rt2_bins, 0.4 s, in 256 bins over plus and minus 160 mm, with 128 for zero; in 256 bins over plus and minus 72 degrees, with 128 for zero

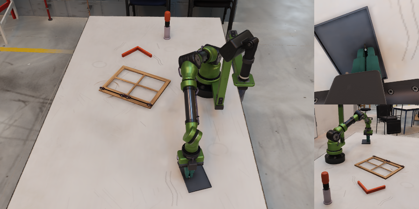R 121 554 16, 0 5 -100, 99 17 0, 6. Camera 219 1229 1043, 3 -72 -69, -100 -4 -1

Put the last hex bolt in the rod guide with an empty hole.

0 129 127 140 128 128 126 255
